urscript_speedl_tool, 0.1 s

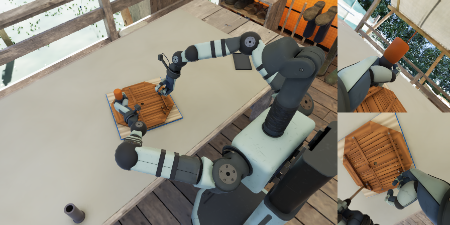R -86 853 783, -75 40 -52, 30 92 27, 6, tips 15 26 91, 15 53 92, 5 37 62, -8 34 55. L -237 824 762, 9 -6 99, 100 2 -9, 0, tips 30 -53 86, 17 -31 58, 5 -30 57, -8 -28 51. Base. Camera 994, -3 79 62, 100 4 0

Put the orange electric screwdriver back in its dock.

speedl(in_tool([0.001, 0.002, -0.003, 0.00, 0.00, 0.00]), a=5) # right
rq_move(233) # right
set_thumb([0.000, 0.000, 0.000]) # right
set_index([0.000, 0.000, 0.000]) # right
set_middle([0.000, 0.000, 0.000]) # right
set_ring([0.000, 0.000, 0.000]) # right
speedl(in_tool([0.000, 0.000, 0.000, 0.00, 0.00, 0.00]), a=5) # left
rq_move(253) # left
set_thumb([0.000, 0.000, 0.000]) # left
set_index([0.000, 0.000, 0.000]) # left
set_middle([0.000, 0.000, 0.000]) # left
set_ring([0.000, 0.000, 0.000]) # left
set_base([0.000, 0.000, 0.00])
